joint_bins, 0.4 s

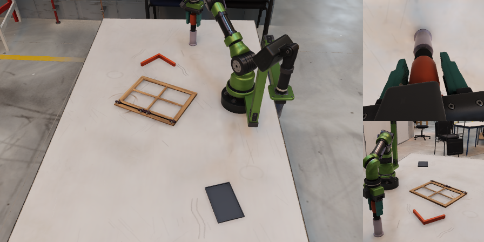R joints 54 50 -25 56 -8 92 17, 222 -509 135, 0 0 -100, -87 50 0, 54. Camera 219 1229 1043, 3 -72 -69, -100 -4 -1

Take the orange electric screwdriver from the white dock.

129 129 129 133 133 120 130 37
